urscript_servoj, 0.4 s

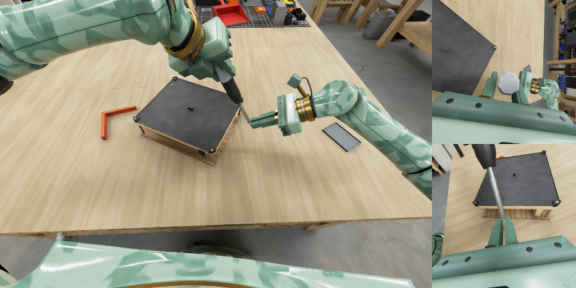R joints 57 43 -52 102 -101 68 -66, 510 -82 888, 8 82 -57, 100 -8 1, 7. L joints 100 34 -76 118 94 -83 112, 521 21 1041, 46 -47 -75, -8 -87 49, 28. Torso joints 254. Base. Camera 172 6 1275, 54 5 -84, 9 -100 0
servoj([0.9903, 0.7562, -0.9070, 1.7872, -1.7572, 1.1830, -1.1603]) # right
rq_move(240) # right
servoj([1.7534, 0.5968, -1.3293, 2.0517, 1.6330, -1.4458, 1.9563]) # left
rq_move(189) # left
set_torso([0.254])
set_base([0.000, 0.000, 0.0000])

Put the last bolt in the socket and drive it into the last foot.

servoj([0.9887, 0.7659, -0.9029, 1.7876, -1.7477, 1.1877, -1.1706]) # right
rq_move(236) # right
servoj([1.7474, 0.6021, -1.3214, 2.0570, 1.6264, -1.4322, 1.9557]) # left
rq_move(255) # left
set_base([0.000, 0.000, 0.0002])
